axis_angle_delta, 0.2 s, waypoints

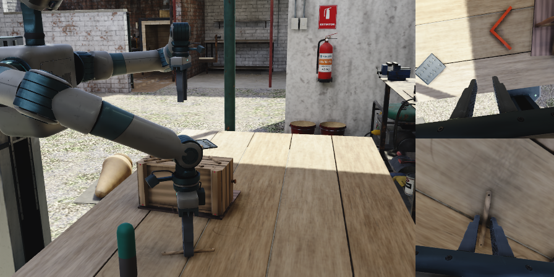R 679 -359 773, 0 0 -100, -35 94 0, 24. L 468 324 1037, -1 0 -100, 0 -100 0, 36. Base. Camera 962 -1292 1329, -23 94 -26, 97 23 -2

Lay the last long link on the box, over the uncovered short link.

right position: 0.0 0.0 0.0; gripper: 2.1
left position: 0.0 0.0 0.0; rotation: -0.57 -0.82 0.08 0.1
base: 0.0 0.0 0.0
